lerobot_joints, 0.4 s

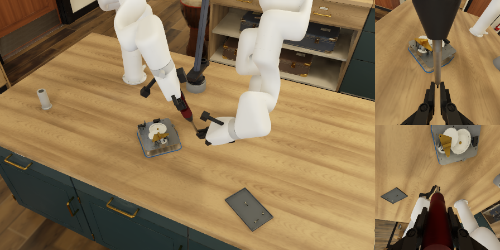R joints 35 27 10 73 16 81 101, 453 134 1047, -25 25 -94, -86 -51 9, 36. L joints -30 5 21 143 57 66 -128, 402 209 870, -10 -81 -58, -97 -6 25, 9. Camera 1240 533 1739, -67 -31 -68, -43 90 0
{"right_j1.pos": 34.5, "right_j2.pos": 27.5, "right_j3.pos": 10.4, "right_j4.pos": 73.2, "right_j5.pos": 16.1, "right_j6.pos": 80.7, "right_j7.pos": 101.4, "right_grip.pos": 41, "left_j1.pos": -29.7, "left_j2.pos": 5.3, "left_j3.pos": 21.5, "left_j4.pos": 143.5, "left_j5.pos": 56.9, "left_j6.pos": 66.5, "left_j7.pos": -128.2, "left_grip.pos": 10}

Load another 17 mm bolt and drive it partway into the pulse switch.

{"right_j1.pos": 33.2, "right_j2.pos": 23.0, "right_j3.pos": 10.8, "right_j4.pos": 75.5, "right_j5.pos": 14.2, "right_j6.pos": 83.1, "right_j7.pos": 94.0, "right_grip.pos": 23, "left_j1.pos": -30.4, "left_j2.pos": 6.5, "left_j3.pos": 20.8, "left_j4.pos": 143.2, "left_j5.pos": 57.6, "left_j6.pos": 67.9, "left_j7.pos": -129.3, "left_grip.pos": 11}
